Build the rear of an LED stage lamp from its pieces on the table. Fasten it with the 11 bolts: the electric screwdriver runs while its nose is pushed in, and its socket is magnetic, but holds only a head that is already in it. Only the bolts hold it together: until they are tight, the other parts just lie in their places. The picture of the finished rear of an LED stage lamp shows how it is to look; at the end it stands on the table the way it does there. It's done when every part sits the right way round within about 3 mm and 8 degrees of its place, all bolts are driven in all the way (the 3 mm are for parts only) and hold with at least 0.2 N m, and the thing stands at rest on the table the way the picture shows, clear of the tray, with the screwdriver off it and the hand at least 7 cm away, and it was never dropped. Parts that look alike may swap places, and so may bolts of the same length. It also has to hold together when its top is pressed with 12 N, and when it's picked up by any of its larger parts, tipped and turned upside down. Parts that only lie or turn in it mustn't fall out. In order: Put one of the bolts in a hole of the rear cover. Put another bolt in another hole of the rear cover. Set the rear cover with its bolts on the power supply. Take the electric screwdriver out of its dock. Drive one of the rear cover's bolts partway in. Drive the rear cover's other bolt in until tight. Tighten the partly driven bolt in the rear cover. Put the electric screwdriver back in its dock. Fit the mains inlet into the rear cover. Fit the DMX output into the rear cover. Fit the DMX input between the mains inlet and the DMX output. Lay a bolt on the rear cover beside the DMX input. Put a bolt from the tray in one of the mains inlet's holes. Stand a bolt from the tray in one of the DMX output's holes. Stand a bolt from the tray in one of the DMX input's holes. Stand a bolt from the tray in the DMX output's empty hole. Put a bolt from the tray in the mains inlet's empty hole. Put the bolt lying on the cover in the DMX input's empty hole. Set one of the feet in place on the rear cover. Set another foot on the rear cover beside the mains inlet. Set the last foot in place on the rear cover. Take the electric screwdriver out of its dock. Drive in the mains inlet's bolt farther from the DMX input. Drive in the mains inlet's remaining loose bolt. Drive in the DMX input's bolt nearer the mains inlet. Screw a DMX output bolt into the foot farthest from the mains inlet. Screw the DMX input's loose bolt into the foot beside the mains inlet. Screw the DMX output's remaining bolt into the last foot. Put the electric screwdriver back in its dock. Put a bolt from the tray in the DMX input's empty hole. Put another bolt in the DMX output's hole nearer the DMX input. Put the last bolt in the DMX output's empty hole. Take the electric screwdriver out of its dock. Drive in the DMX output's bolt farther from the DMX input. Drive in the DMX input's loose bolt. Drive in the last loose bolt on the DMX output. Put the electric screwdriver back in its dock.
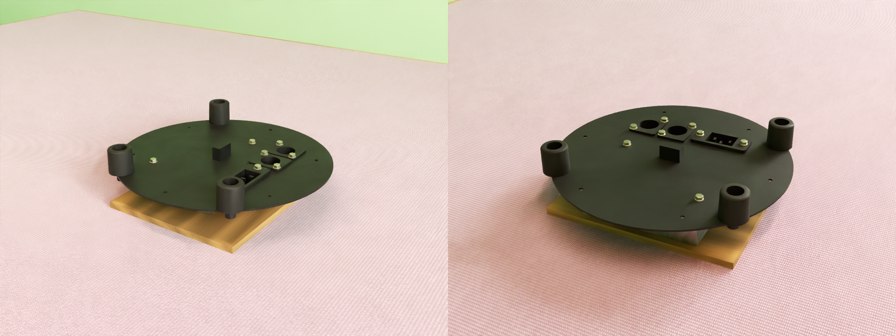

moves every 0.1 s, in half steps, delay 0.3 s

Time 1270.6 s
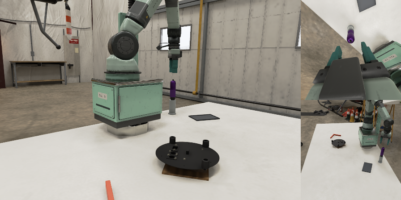C511 R537517572501600500513500401063e517407511

hold
hold
hold
hold
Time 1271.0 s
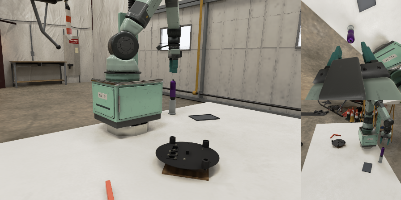C511 R537517572501600500513500401063e517407511

done
